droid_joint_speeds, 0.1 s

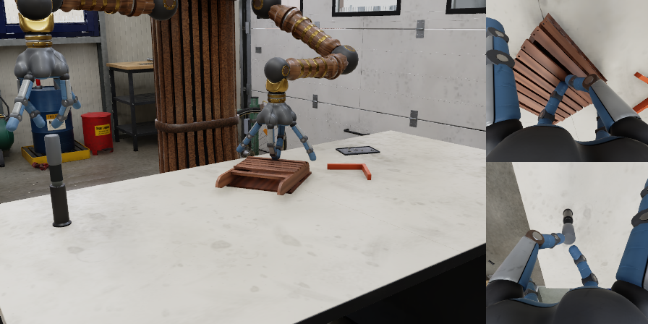R joints 82 93 -96 71 94 -84 -56, 589 -797 1035, 0 0 -100, 70 71 0, 20, tips 0 -20 179, 146 0 157, 0 19 179, -143 0 160. L joints 19 61 -92 98 61 -92 24, 574 -75 832, -1 0 -100, -56 83 1, 0, tips 0 8 178, 134 0 168, 0 -11 178, -126 0 172. Torso joints 361. Base. Camera 1903 -1074 1266, -81 53 -27, 55 84 -2

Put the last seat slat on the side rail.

[0.00, 0.00, 0.00, 0.00, 0.00, 0.00, 0.00, 0.90, 0.000, 0.000, 0.000, 0.000, 0.000, 0.000, 0.000, 0.000, 0.000, 0.000, 0.000, 0.000, -0.01, -0.01, -0.01, -0.02, -0.01, 0.01, 0.00, 1.00, 0.000, 0.000, 0.000, 0.000, 0.000, 0.000, 0.000, 0.000, 0.000, 0.000, 0.000, 0.000, 0.000, 0.000, 0.000, 0.00]
